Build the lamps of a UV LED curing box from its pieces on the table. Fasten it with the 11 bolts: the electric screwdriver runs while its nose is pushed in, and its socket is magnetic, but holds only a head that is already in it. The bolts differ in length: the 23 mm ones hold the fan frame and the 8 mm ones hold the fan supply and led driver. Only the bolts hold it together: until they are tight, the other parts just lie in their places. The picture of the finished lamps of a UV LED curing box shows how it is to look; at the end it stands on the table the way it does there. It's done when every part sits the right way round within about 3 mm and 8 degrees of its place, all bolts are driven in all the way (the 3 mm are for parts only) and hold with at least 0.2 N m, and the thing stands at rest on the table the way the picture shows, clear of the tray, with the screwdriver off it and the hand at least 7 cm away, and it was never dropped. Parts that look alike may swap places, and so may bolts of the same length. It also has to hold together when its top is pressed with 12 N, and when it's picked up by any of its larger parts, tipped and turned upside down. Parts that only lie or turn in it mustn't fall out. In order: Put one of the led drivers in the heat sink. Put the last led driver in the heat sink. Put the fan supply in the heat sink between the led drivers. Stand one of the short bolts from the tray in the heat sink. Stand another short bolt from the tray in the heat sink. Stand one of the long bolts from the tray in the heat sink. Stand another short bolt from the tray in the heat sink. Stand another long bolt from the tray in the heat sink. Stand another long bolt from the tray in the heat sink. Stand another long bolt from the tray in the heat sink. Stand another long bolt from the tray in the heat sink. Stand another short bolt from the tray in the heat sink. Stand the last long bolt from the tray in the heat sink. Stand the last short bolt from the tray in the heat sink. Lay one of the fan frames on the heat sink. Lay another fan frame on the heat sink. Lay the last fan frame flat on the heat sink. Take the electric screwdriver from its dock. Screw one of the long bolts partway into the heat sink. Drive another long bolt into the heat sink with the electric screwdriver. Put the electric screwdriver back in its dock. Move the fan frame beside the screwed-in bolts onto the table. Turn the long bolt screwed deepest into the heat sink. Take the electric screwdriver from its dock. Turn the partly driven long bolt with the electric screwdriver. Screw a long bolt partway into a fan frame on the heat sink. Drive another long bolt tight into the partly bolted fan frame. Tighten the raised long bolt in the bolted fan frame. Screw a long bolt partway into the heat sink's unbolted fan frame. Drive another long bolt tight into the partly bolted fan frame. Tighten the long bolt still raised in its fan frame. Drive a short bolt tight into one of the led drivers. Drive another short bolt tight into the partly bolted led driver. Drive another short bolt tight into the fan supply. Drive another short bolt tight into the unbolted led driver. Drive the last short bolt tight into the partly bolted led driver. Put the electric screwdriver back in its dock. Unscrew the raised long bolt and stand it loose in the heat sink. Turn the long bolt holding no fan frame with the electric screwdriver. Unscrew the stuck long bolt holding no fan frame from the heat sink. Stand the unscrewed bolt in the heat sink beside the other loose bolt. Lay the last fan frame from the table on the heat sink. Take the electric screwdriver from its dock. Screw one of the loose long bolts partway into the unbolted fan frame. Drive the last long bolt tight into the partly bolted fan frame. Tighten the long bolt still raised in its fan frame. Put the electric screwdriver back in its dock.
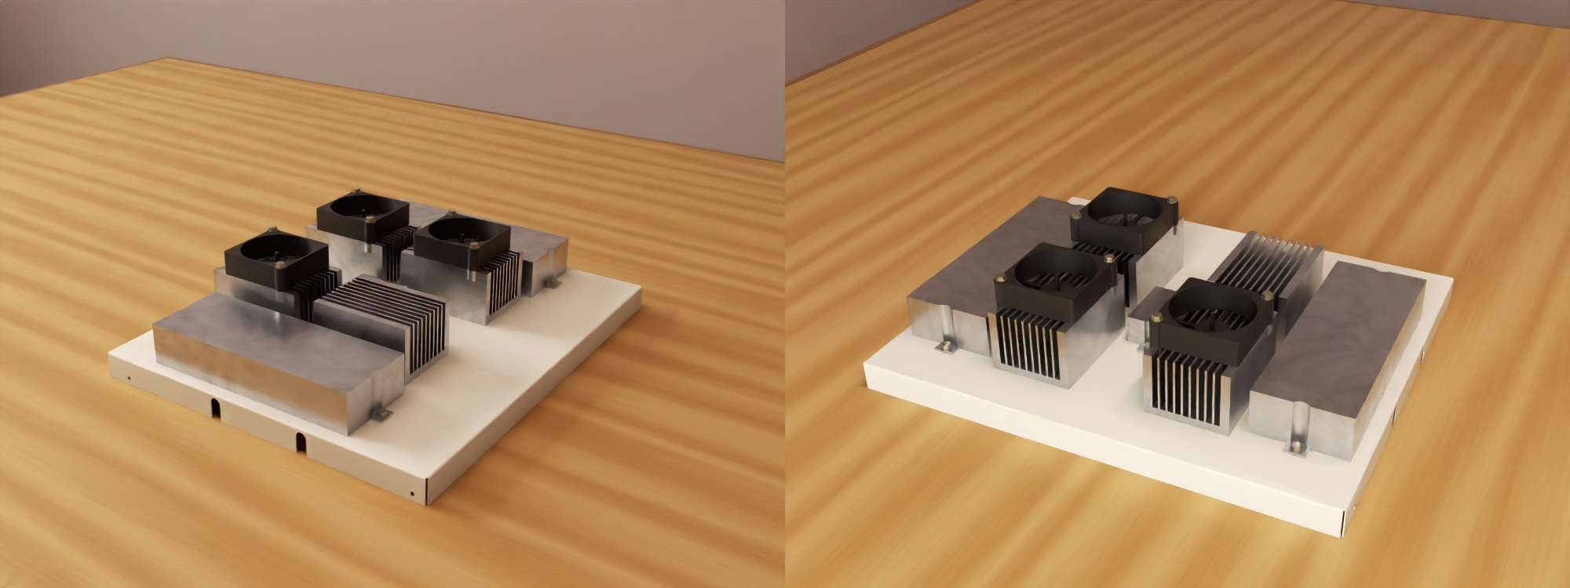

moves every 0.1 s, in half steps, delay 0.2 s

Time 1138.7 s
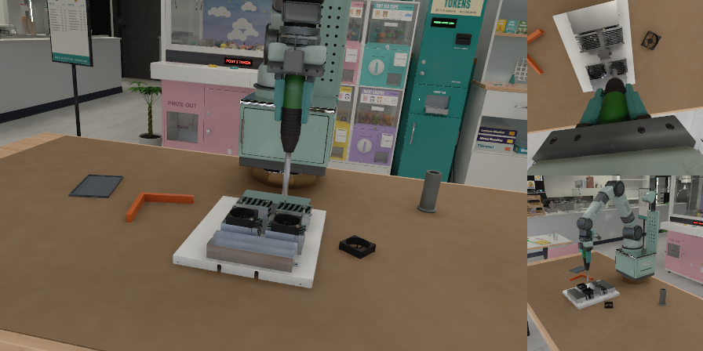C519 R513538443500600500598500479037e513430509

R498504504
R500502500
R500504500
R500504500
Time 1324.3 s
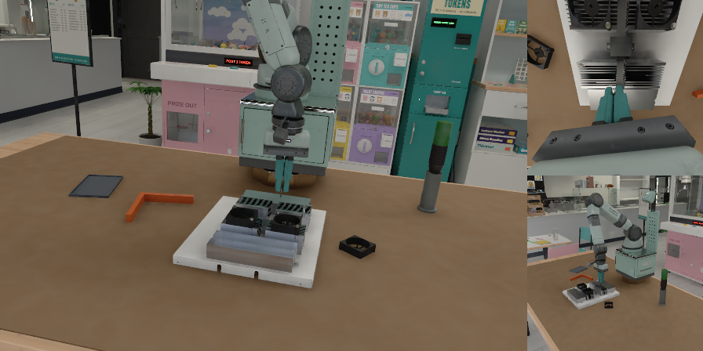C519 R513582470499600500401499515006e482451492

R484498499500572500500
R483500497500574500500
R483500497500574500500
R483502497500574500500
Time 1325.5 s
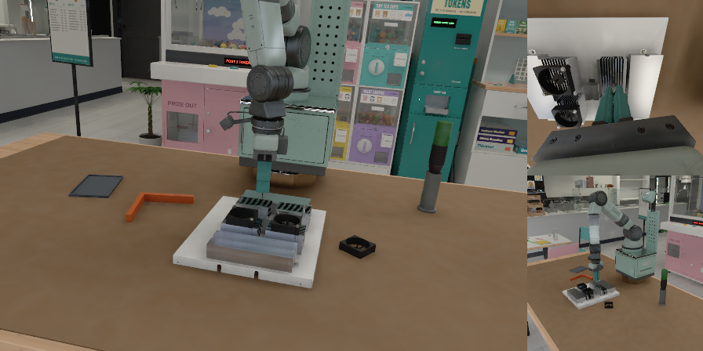C519 R503584469500600500515500599006e491448491

hold
hold
hold
hold
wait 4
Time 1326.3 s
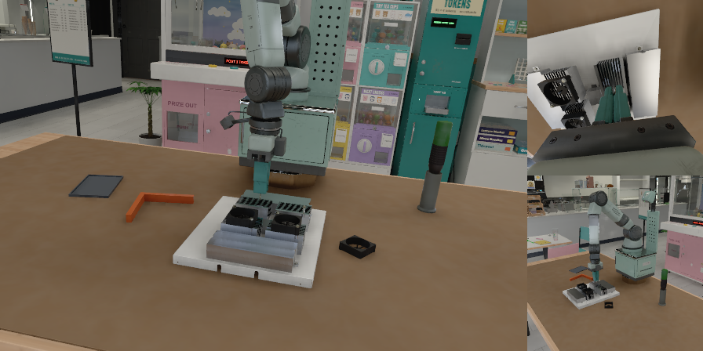C519 R503584469500600500520500598006e491448491

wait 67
R500504500
R500506500
R501508502
R500506500
R498506501
R498506501
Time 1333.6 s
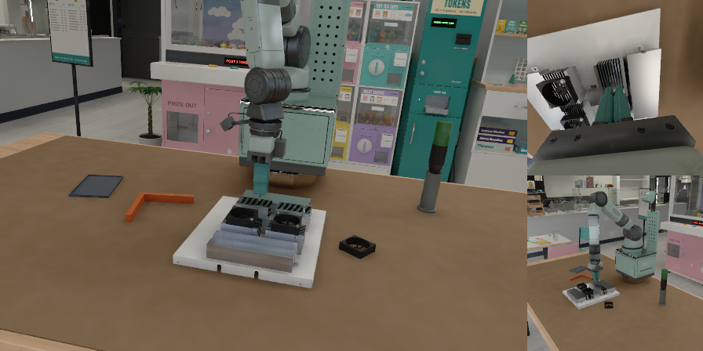C519 R503585469500600500520500598006e492449490

R500508500
R501508502
R501508502
R500508500
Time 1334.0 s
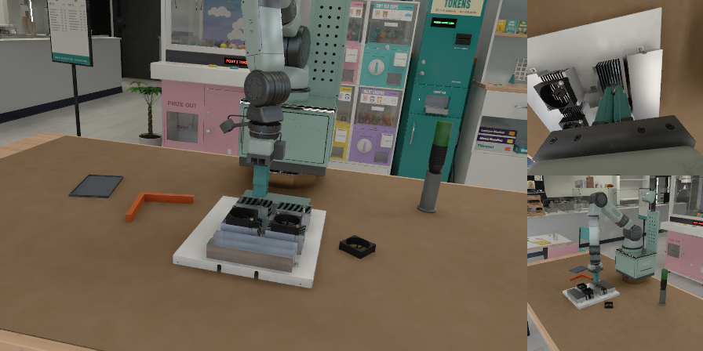C519 R503587469500600500520500598006e493449489

R500508500
R501508502
R501508502
R501510502
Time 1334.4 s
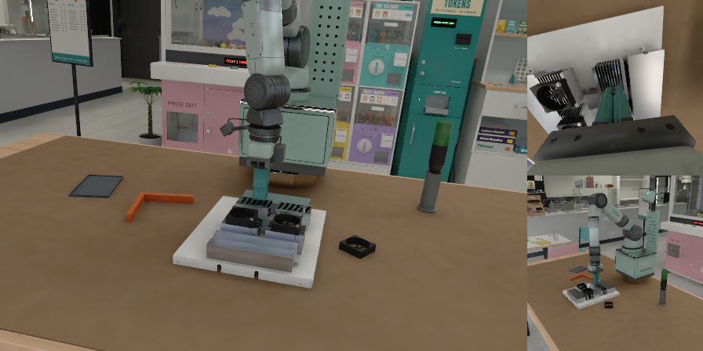C519 R503588469500600500520500598006e494451488

R499508503
R498508501
hold
hold
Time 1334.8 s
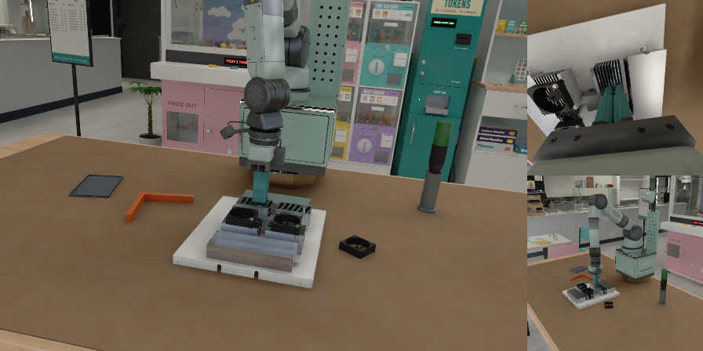C519 R503590469500600499520500598006e495452486

R500500500
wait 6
R500500500500500500514
R500500500500500500505
hold
hold
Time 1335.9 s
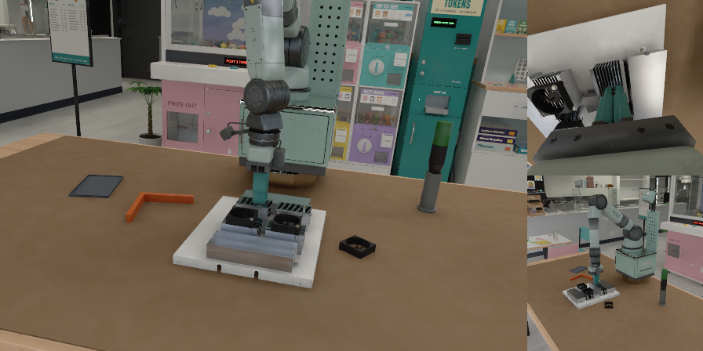C519 R503590469500600500520500598006e495452486

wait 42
R500498500
R502494499
R502490499
R500490500
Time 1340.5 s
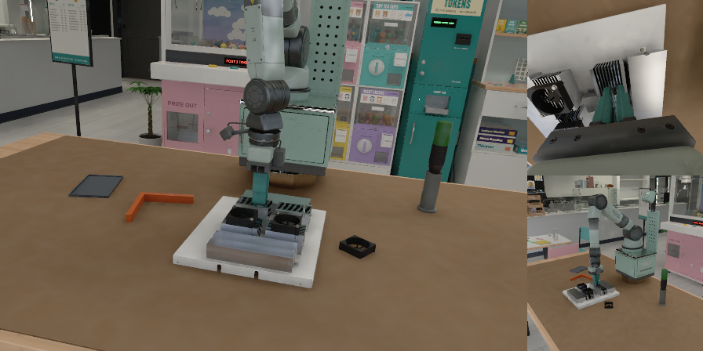C519 R503590469500600500520500598011e495451487

R502482499500504500500
R502468499500506500500
R510462493500524500504
R521468485500552500500
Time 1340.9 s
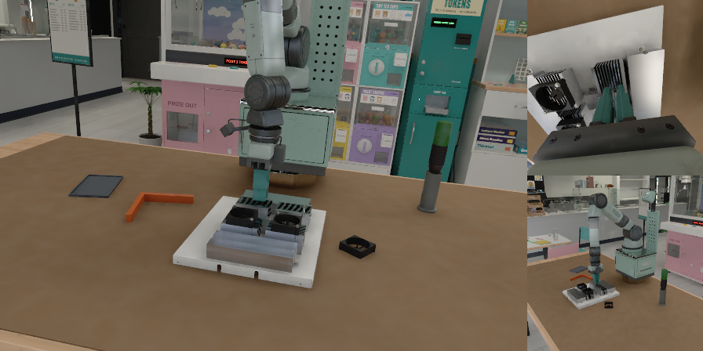C519 R503587469500600500522500598011e492448490

R530476480500574500500
R531480479502582499500
R531484479502582499500
R534488482500582500500
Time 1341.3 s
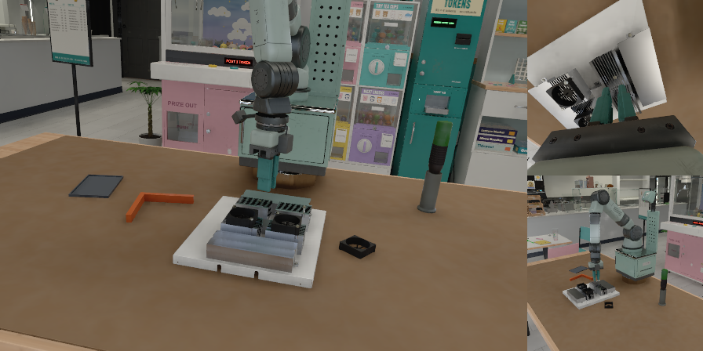C519 R507580466500600500558500582015e497445492

R535492481500582500500
R536492482500582500500
R535494484500582500500
R535496484500582500500
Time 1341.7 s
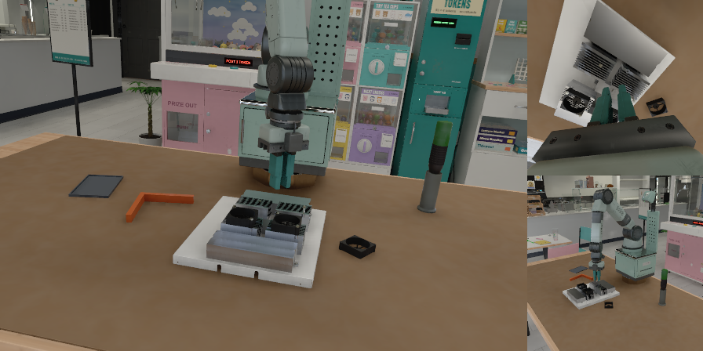C519 R514578462500600500593500536015e506444492

R535500484500580500500
R536504485500580500500
R534512489500570500500
R523522494500552500500
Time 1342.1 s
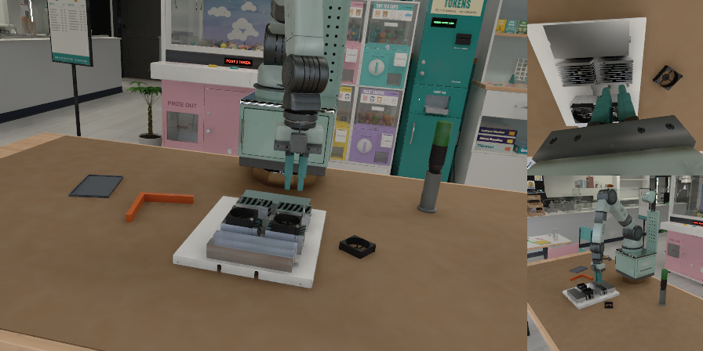C519 R522577458500600500598500479015e516444491

R514524495500530500500
R506518498500514500500
R500510500
R500508500
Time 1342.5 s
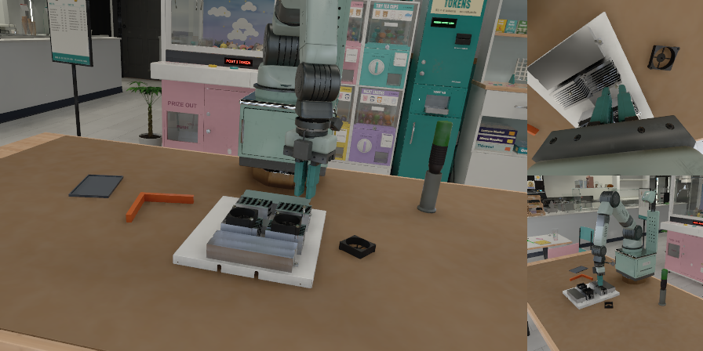C519 R526581457500600500585500448015e521447488

R500508500
R502506499
R500504500
hold
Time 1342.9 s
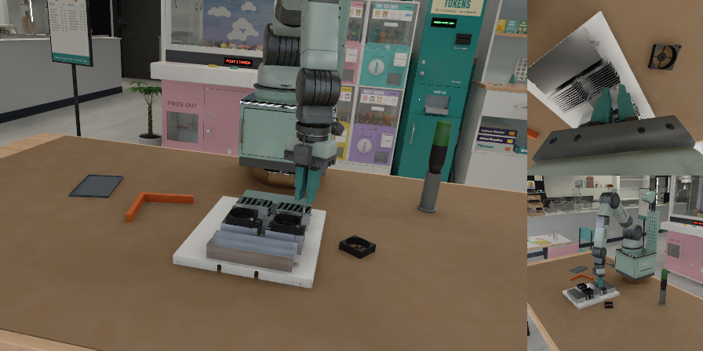C519 R526583457500600500585500447015e522449487

R500502500
hold
hold
hold
hold
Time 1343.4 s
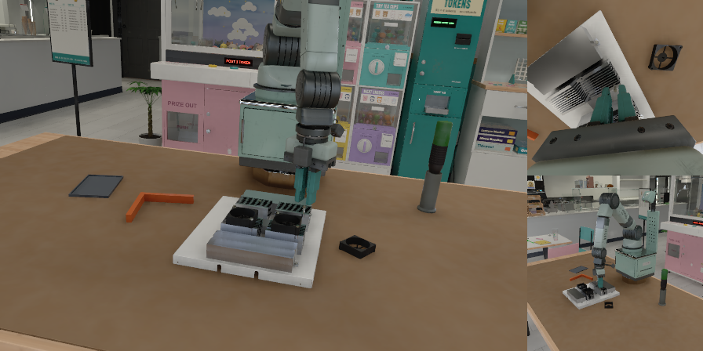C519 R526583457500600500585500448015e522449487

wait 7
R500502500
R500506500
R499510498
R499512498
R499514498
R499514498
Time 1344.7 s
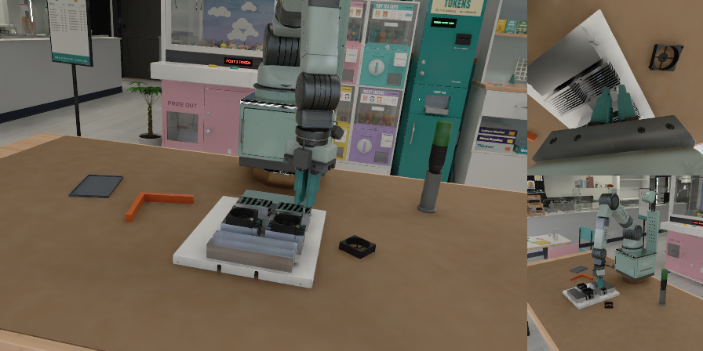C519 R526585457500600500585500448015e522450485

R500512500
hold
hold
hold
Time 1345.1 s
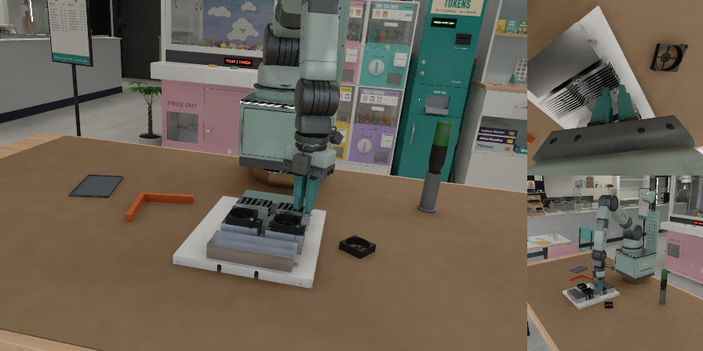C519 R526588457500600500585500448015e522452484

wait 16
R500500500499500498485
hold
R500500500500500500500
hold
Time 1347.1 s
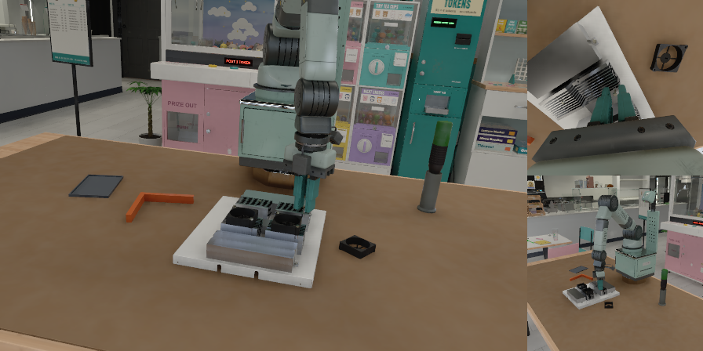C519 R526588457500600500585499448007e521452484

hold
hold
hold
hold
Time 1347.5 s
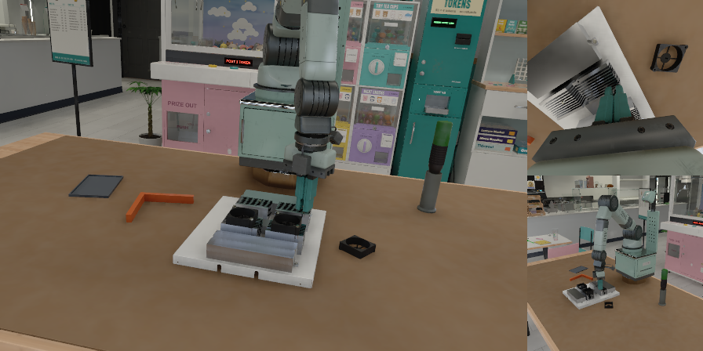C519 R526588457500600500585500448006e522452484

hold
hold
hold
hold
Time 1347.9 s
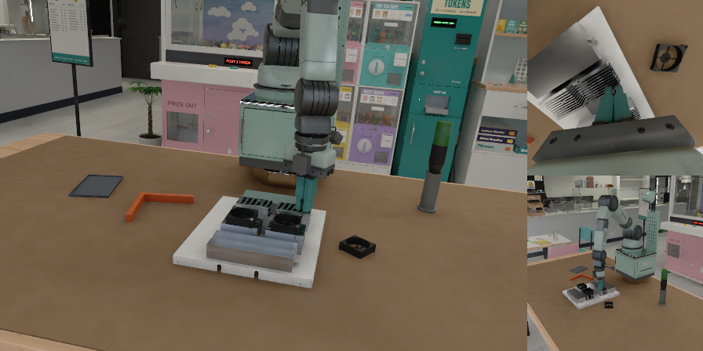C519 R526588457500600500585500448006e522452484

hold
hold
hold
hold
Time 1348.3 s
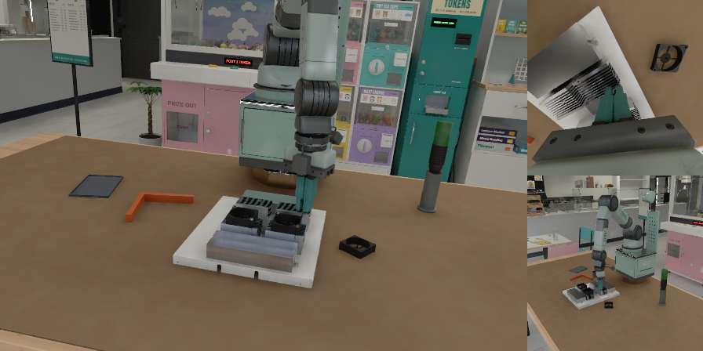C519 R526588457500600500585500448006e522452484

hold
R500500500500498500500
R499500498500494500500
R499500498500488500500
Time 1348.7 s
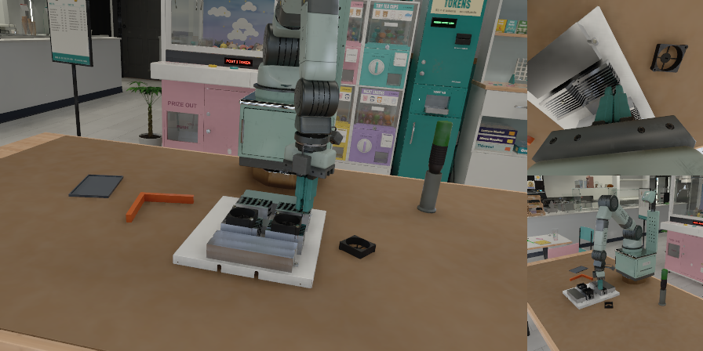C519 R526588457500600500585500448006e522452484

R499500498500482500500
R499500498500476500500
R499500498500470500500
R499500498500466500500
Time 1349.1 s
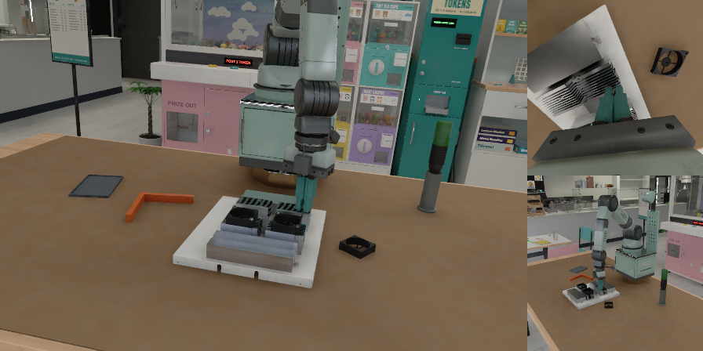C519 R526588457500600500591500458006e521452484

R500500500500464500500
R500498500500464500500
R501498502500468500500
R501498502500476500500
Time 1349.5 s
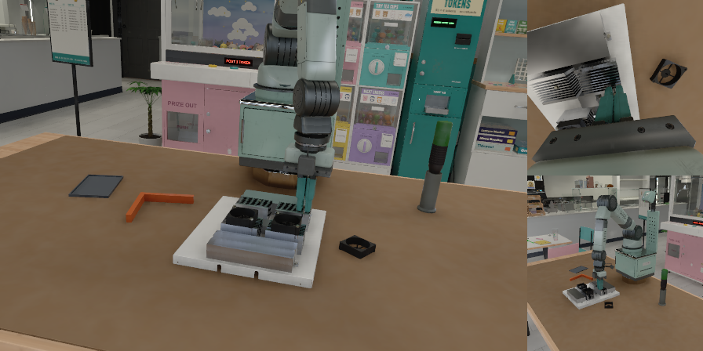C519 R526587456500600500598500482006e519452484

R501498502500482500500
R501498502500486500500
hold
hold
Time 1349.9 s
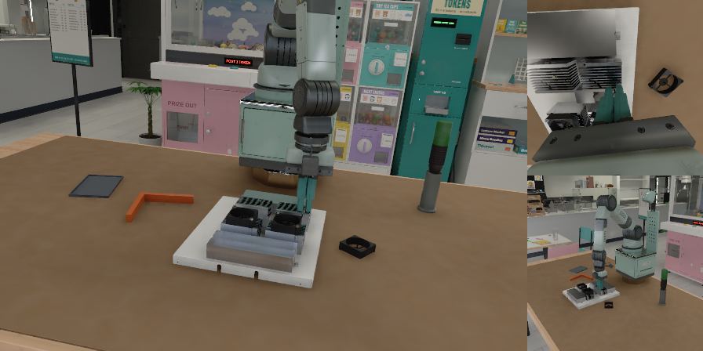C519 R526587456500600500600500497006e518452484

hold
hold
hold
hold
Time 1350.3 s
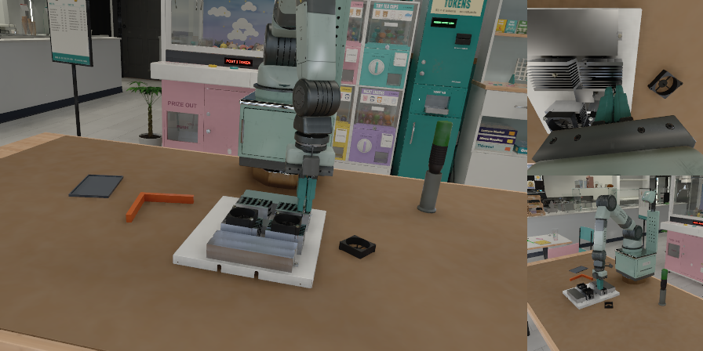C519 R526587456500600500600500498006e518452484

hold
hold
hold
hold
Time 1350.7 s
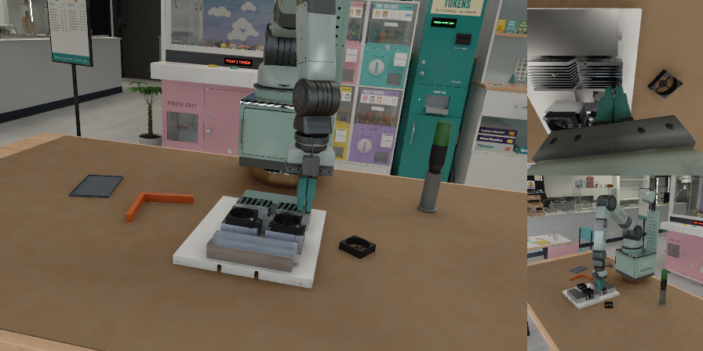C519 R526587456500600500600500498006e518452484

hold
hold
hold
hold
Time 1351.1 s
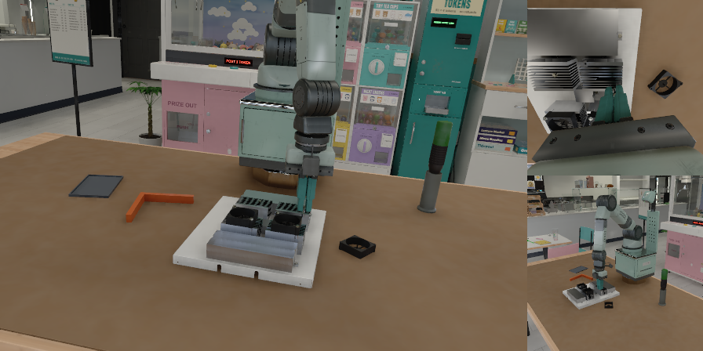C519 R526587456500600500600500498006e518452484

hold
hold
hold
hold
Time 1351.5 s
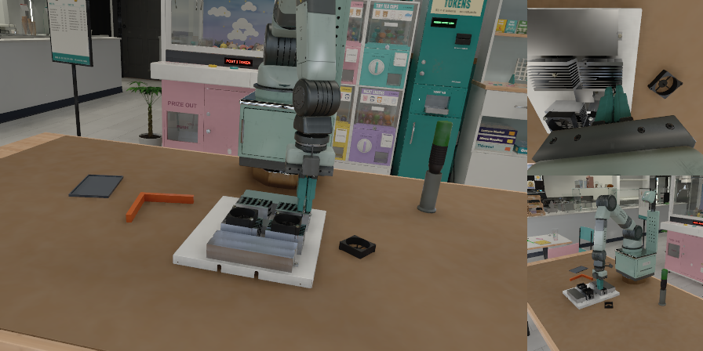C519 R526587456500600500600500498006e518452484

hold
hold
hold
hold
